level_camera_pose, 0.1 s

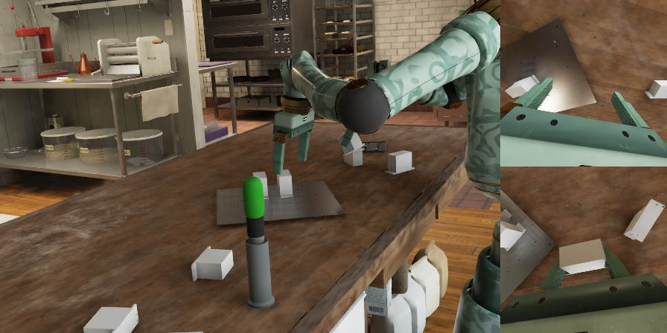R 270 361 1644, -37 90 23, 51 0 86, 66. L 70 323 1277, -14 99 9, -52 0 -85, 110. Base. Camera 476, -2 25 97, 100 7 0
R567590661463590523551500586066 L517581569486599509448500415110 B500500500

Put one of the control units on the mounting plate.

R561591655452585521539500592056
